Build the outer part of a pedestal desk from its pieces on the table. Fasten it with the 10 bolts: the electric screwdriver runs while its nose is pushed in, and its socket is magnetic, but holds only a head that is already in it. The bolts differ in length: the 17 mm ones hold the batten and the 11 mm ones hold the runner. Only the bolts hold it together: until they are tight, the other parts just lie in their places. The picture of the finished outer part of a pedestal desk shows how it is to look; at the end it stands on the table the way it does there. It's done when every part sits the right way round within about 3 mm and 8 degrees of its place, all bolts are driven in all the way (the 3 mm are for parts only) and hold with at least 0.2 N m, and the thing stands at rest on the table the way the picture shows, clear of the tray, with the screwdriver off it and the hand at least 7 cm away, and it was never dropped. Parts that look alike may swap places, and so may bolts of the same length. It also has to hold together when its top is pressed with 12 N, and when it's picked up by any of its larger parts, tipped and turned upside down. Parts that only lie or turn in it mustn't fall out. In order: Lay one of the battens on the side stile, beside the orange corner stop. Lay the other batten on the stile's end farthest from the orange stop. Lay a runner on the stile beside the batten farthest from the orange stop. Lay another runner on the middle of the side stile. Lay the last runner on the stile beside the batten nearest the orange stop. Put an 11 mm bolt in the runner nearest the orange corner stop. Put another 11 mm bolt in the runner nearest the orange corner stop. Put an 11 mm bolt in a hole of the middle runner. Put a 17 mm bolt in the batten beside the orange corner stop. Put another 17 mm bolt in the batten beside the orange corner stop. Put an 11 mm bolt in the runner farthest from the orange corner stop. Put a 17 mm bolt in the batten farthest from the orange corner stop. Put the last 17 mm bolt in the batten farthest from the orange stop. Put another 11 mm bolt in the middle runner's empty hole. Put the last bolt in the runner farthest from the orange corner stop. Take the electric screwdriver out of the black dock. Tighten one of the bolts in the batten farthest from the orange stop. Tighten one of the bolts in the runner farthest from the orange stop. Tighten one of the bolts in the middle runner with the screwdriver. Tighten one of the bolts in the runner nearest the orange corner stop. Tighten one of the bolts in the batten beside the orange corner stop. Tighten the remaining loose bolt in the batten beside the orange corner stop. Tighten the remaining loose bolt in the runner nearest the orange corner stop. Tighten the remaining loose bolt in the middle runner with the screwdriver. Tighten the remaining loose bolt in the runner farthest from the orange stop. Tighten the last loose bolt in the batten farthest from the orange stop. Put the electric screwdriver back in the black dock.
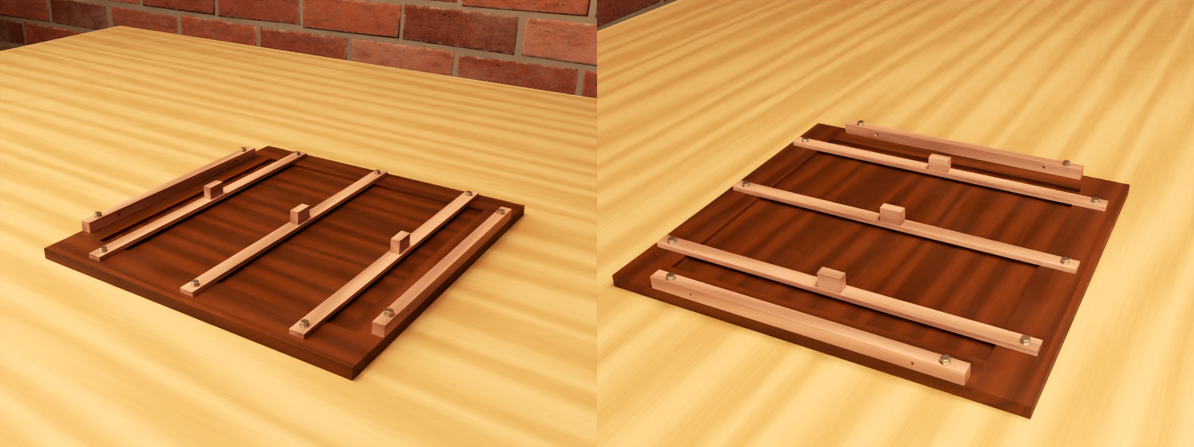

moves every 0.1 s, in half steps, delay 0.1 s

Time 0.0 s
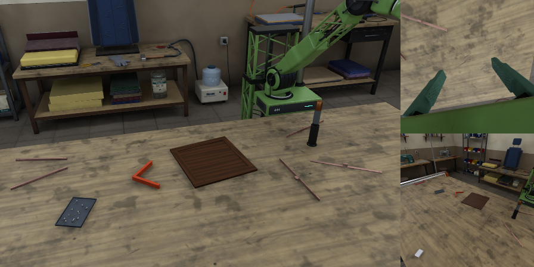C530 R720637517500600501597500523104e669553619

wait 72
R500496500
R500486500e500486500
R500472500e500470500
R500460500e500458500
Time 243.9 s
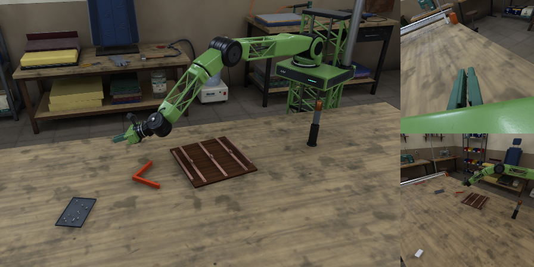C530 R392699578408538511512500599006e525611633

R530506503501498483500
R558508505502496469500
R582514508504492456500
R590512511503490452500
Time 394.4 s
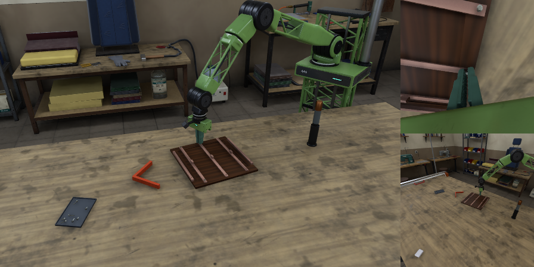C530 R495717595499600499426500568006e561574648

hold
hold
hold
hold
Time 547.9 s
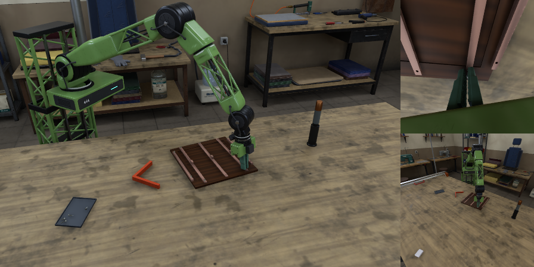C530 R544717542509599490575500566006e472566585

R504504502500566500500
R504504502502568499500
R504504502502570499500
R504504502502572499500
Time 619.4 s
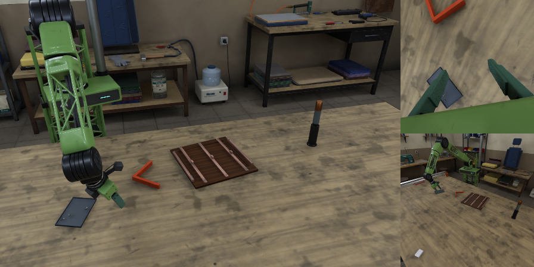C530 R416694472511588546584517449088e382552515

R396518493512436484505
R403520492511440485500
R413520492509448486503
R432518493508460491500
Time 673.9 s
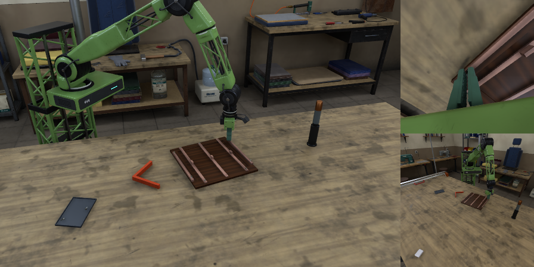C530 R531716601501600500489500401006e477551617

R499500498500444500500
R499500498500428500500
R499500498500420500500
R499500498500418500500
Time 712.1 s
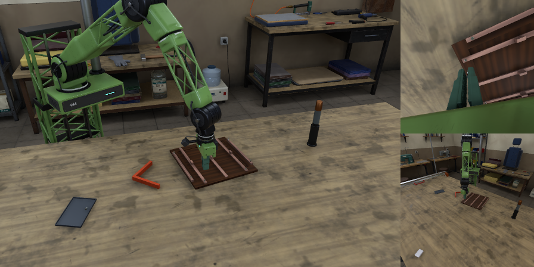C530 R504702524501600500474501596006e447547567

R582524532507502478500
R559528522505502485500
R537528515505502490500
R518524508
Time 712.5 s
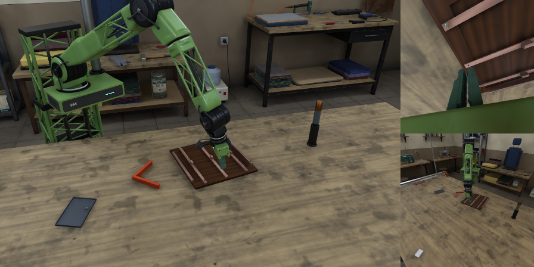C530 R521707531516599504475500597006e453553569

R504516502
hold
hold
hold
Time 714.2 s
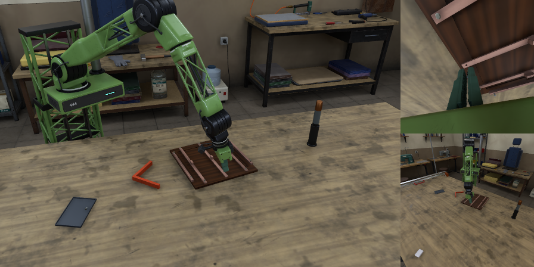C530 R523711531518598505476499597006e455556569

R497510500
R497510497
R497510497
R497510497
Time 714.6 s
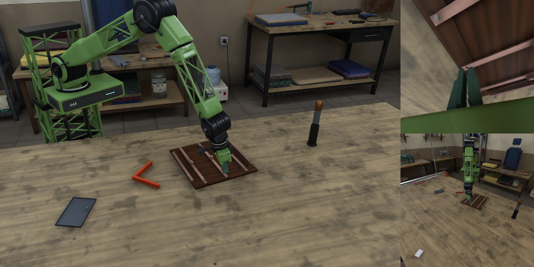C530 R522713531518598505476499597006e455557568

R497510500497500500500
R499508498
R500506500
R500506500
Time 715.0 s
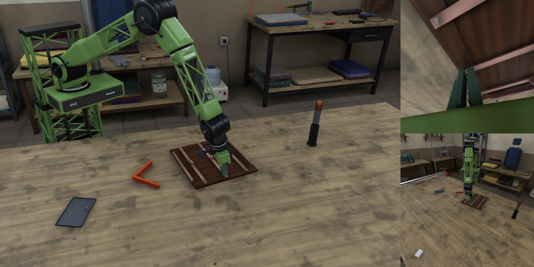C530 R522715531518598504476500597006e455558567

R500506500
R500504500
R500506500
R500506500
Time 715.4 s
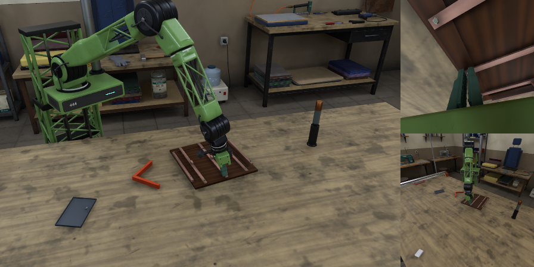C530 R522716531518598504476500597006e456559567

R500506500
R500506500
hold
R500504500
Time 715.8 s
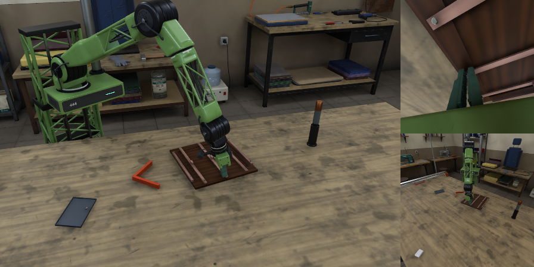C530 R522717531518598504476500597006e456560567

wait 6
R502504499
hold
R503504500
R503504503
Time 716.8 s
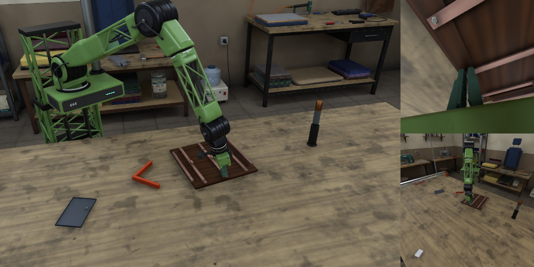C530 R522717531518598504476500597006e456560567

R500504503
R497504503
R496504501
R496504498
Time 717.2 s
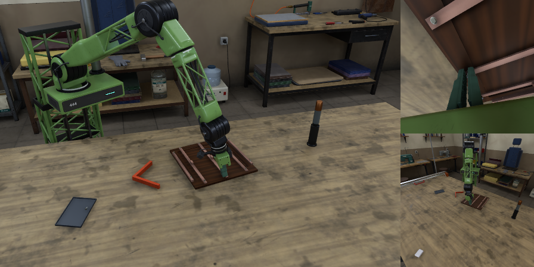C530 R522717531518598504476500597006e456560567

R499502496
R500502497
R503502497
R504502499500500500500
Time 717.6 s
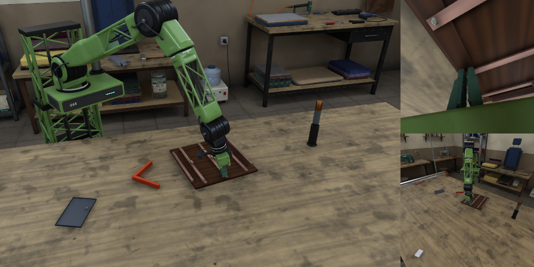C530 R522717531518598505475500597006e456560567

R503502500
R501504502
hold
R498504501
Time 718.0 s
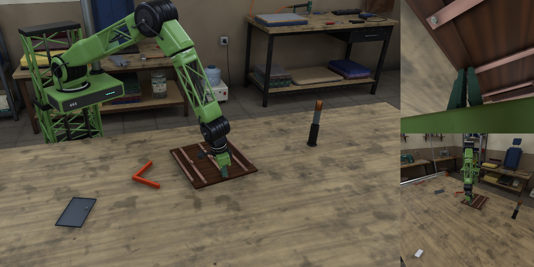C530 R522717531518598504476500597006e456560567

hold
hold
hold
hold
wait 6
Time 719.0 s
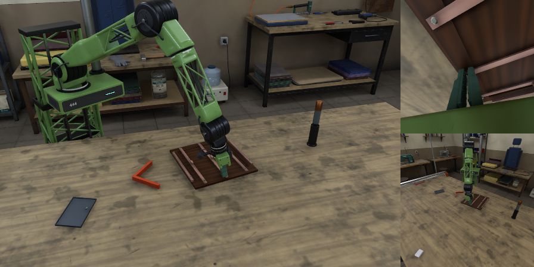C530 R522717531518598504475500597006e456560567

hold
hold
R497504500
R496504498
R497502500
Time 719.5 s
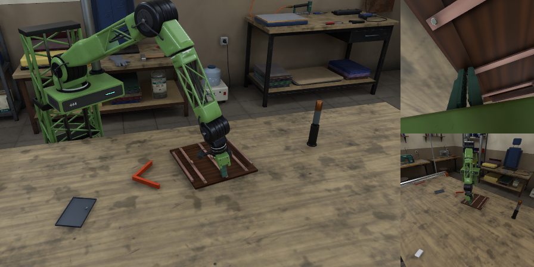C530 R522717531518598505475500597006e456560567

R497502500
R500502500
R503502500
hold
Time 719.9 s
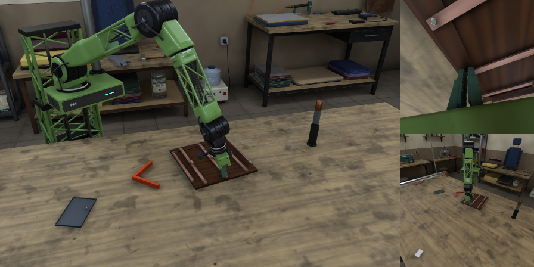C530 R522717531518598505475500597006e456560567

hold
hold
R500502500
hold
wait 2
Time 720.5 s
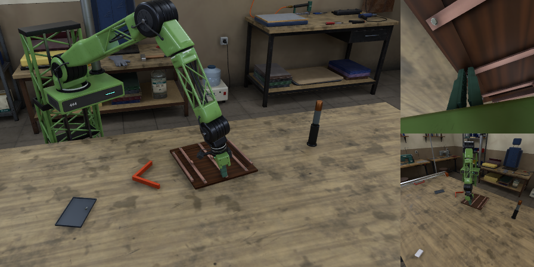C530 R522717531518598504475500597006e456560567

hold
hold
hold
hold
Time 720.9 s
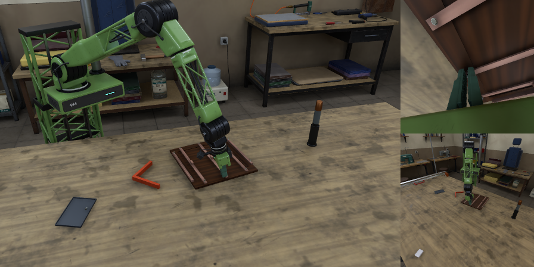C530 R522717531518598504475500597006e456560567

hold
hold
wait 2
R500504500501502502500
R500504500501508502500
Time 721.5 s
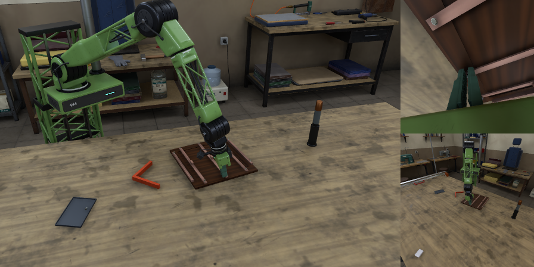C530 R522717531518598504475500597006e456560567

R500504500500518503500
R500504503500532506500
R500504503500546506500
R500504503500552506500
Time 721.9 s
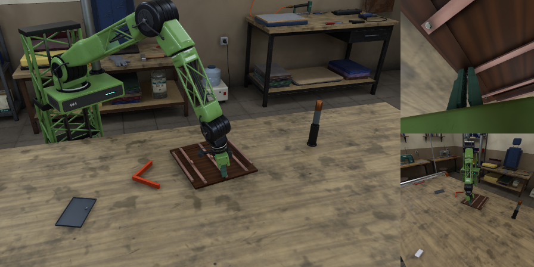C530 R522717531516599502489500599006e457560568

R500504503501554504500
R501504504503556503500
R501504504501558502500
R503504503501560502500
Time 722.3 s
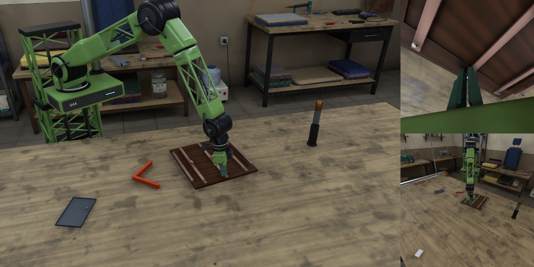C530 R521717531513599497528500596006e458559571

R503504503501560502500
R503504503502560499500
R503504503502560499500
R504504502503562500500
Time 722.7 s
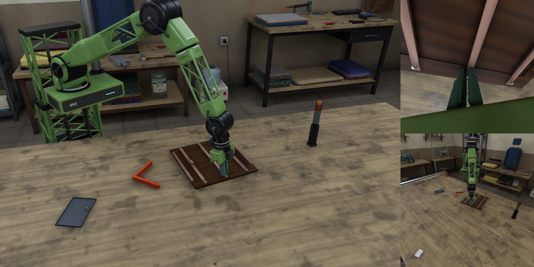C530 R521718532510599492566500575006e460559573

R504504502501562502500
R504504502500564500500
R504504502502566499500
R506504500502570499500
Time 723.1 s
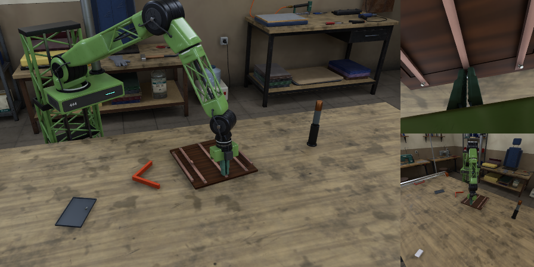C530 R522718532504599488592500538006e462560575

R506504500502572499500
R506504500499574498500
R504504499499576498500
R504504499502576499500
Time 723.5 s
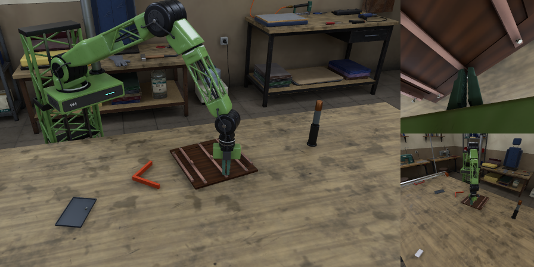C530 R522718532498599487599500487006e464562577

R503504497500574500500
R503506497496574501500
R505506496494576502500
R503506497494576505500
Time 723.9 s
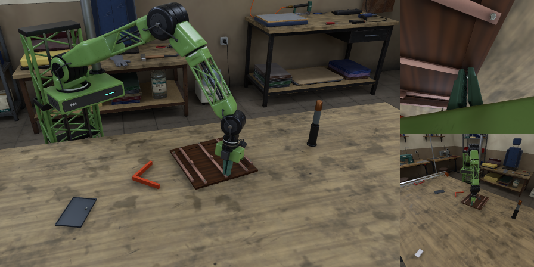C530 R523718532491599489578500437006e466566577

R502504496495574507500
R502502496495574504500
R502500496497574503500
R502498496498574501500
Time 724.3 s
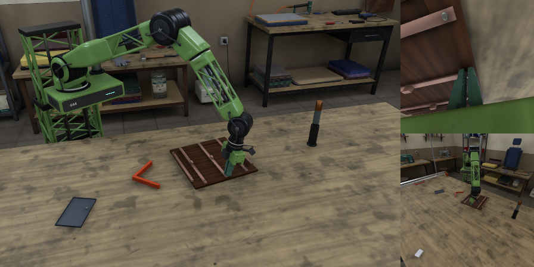C530 R523718532481598493533500406006e468571576

R500498497500572500500
R500496497499566498500
R500496497500552500500
R499496498500534500500
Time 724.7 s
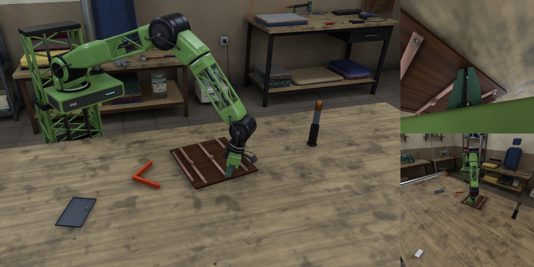C530 R523718531479598503481499402006e467574572

R500498500500518500500
R500498500500508500500
hold
hold
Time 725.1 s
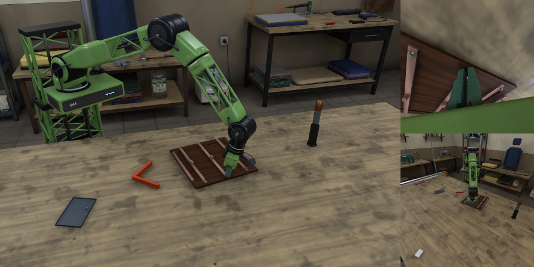C530 R523717531480598507465499406006e466574571

hold
hold
hold
hold
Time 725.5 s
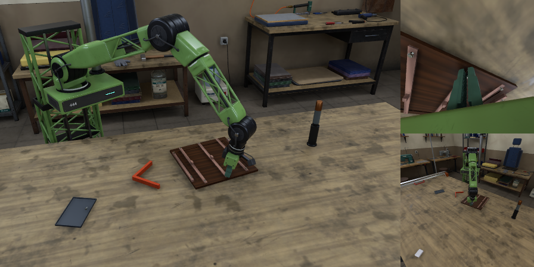C530 R523717531480598507464500407006e466574571

hold
hold
hold
R500500500
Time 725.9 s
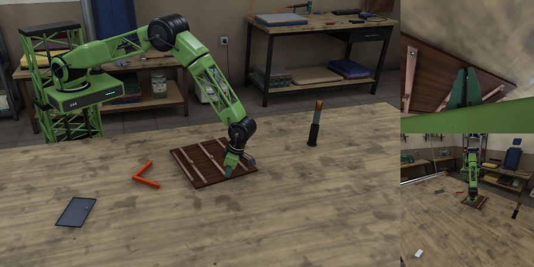C530 R523717531480598507465500407006e466574571

R500502500
R500502500
R500502500
hold
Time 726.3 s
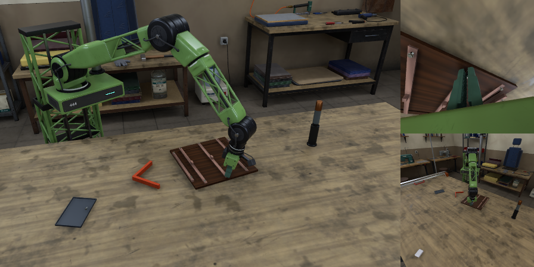C530 R523718531480598507465500407006e466575571

hold
hold
hold
hold
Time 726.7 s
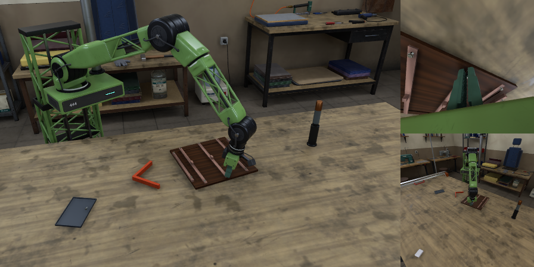C530 R523718531480598507465499407006e466575571

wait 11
R500500500
R500500500500500500515
R500500500500500500505
hold
hold
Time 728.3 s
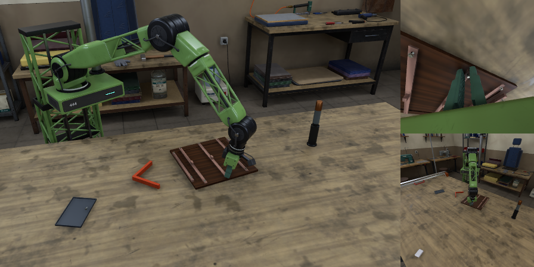C530 R523717531480598507465499406012e466574571

R500498500
R500494500
R498488501500500500509
R496478501
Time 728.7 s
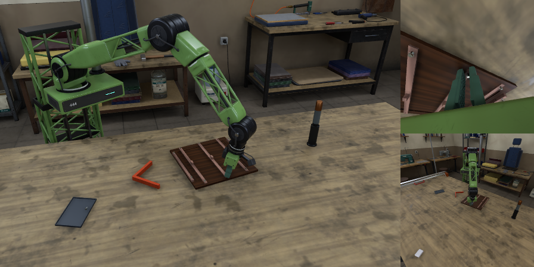C530 R523717531480598507465499406011e466574571

R496476501500500500513
R496480501
R497490503
R498494501
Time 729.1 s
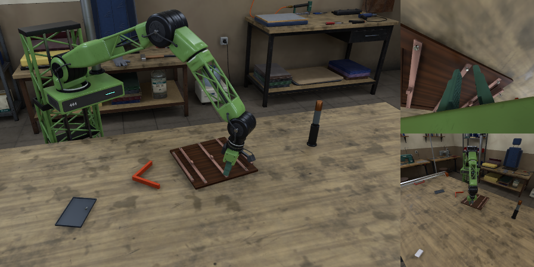C530 R522713532480598507465499406026e465570572

hold
hold
hold
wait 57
R500494500
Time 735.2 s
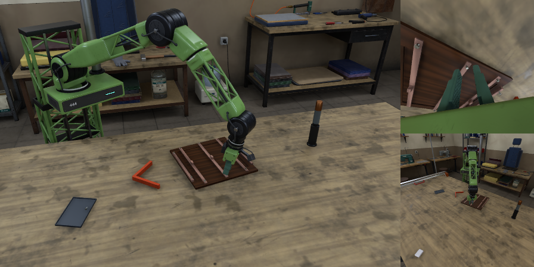C530 R522712532480598507465499406026e465570572

R500478500
R500456500
R500432500
R498426501
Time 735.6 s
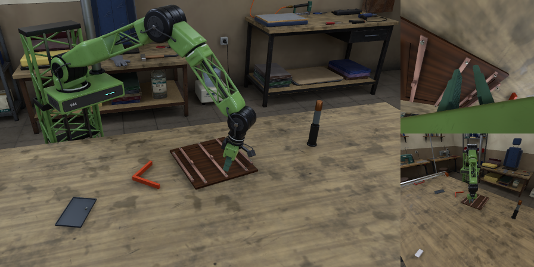C530 R522705532480598507465499406026e464567572

R500440500
R500464500
R500486500
hold
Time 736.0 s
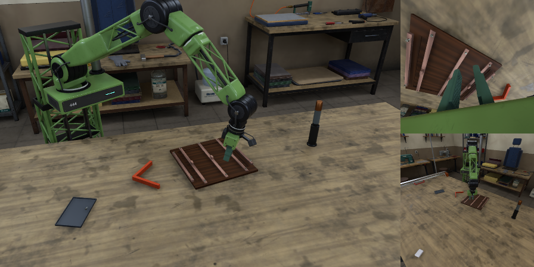C530 R522695532480598507465499407026e460558575

hold
hold
B500500498
B500500488
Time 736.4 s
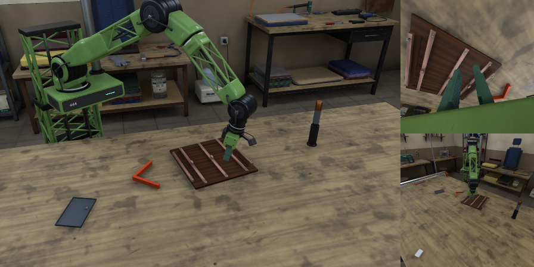C530 R522694532480598507465499407026e460558575

B500500471
B500500454
B500500443
B500500440
